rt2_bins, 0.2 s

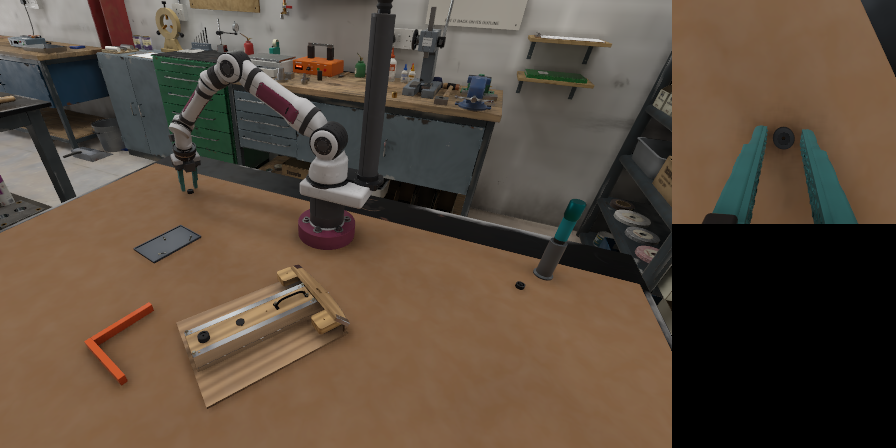R -16 -537 26, -16 -27 -95, -87 50 0, 31. Camera 785 337 599, -78 -30 -55, -39 92 4

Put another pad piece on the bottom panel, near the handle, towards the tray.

0 127 127 126 128 128 128 157
